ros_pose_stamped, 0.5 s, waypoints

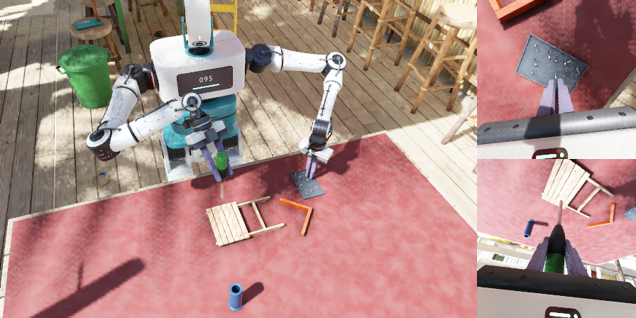R 464 -31 288, 59 22 -78, -34 94 0, 35. L 354 383 30, 0 0 -100, -81 -59 0, 8. Base. Camera 1231 -249 1186, -66 23 -72, 32 95 1
right_pose: {position: {x: 0.4640, y: -0.0311, z: 0.2878}, orientation: {x: -0.164, y: 0.928, z: 0.060, w: 0.328}}
right_gripper: {position: 0.0351}
left_pose: {position: {x: 0.3540, y: 0.3826, z: 0.0299}, orientation: {x: 0.892, y: -0.452, z: 0.001, w: 0.001}}
left_gripper: {position: 0.0080}
base: {forward: 0.0000, left: 0.0000, turn_left: 0.000}

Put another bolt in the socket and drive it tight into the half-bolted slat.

right_pose: {position: {x: 0.4632, y: -0.0303, z: 0.2896}, orientation: {x: -0.164, y: 0.928, z: 0.060, w: 0.329}}
right_gripper: {position: 0.0000}
left_pose: {position: {x: 0.3565, y: 0.3775, z: 0.0159}, orientation: {x: 0.887, y: -0.462, z: 0.001, w: 0.001}}
left_gripper: {position: 0.0090}
base: {forward: -0.0002, left: 0.0000, turn_left: 0.000}
